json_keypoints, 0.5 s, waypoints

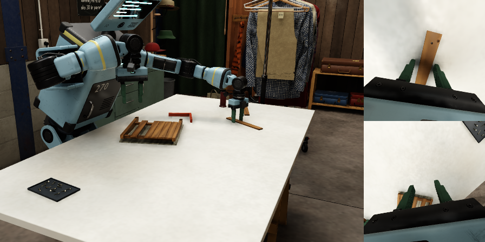R 435 -290 1018, 0 0 -100, -71 -70 0, 50. L 641 454 772, 0 0 -100, 49 87 0, 47. Base. Camera 1149 -1393 1328, -40 87 -29, 91 42 2
{"right": {"points": [435.1, -289.4, 1138.1, 460.1, -265.2, 1018.0, 410.2, -314.8, 1018.2]}, "left": {"points": [641.4, 453.7, 892.2, 657.1, 483.3, 772.3, 624.7, 425.0, 772.2]}, "base": [0.0, 0.0, 0.000]}

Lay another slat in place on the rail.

{"right": {"points": [434.9, -289.3, 1138.0, 459.9, -265.1, 1017.9, 410.0, -314.7, 1018.1]}, "left": {"points": [640.9, 454.6, 893.0, 655.6, 481.8, 773.1, 625.7, 427.9, 773.0]}, "base": [-0.1, 0.1, 0.000]}
